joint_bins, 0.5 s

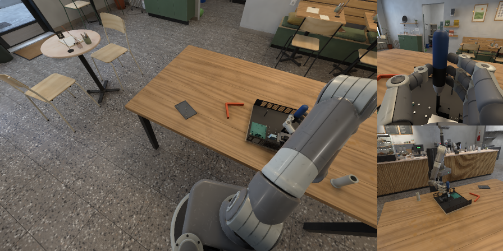R joints 27 52 -26 126 89 131 -119, 580 -294 174, 100 7 5, 7 -100 -1, 26, tips 0 -27 176, 30 22 177, 0 23 178, -30 23 178. Torso joints 690. Base. Head 12 56. Camera 9 171 787, 55 12 -83, 21 -98 0

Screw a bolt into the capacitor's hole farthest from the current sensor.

129 129 129 128 127 129 126 18 128 128 128 128 128 128 128 128 128 128 128 128 128 128 128 128 128 128
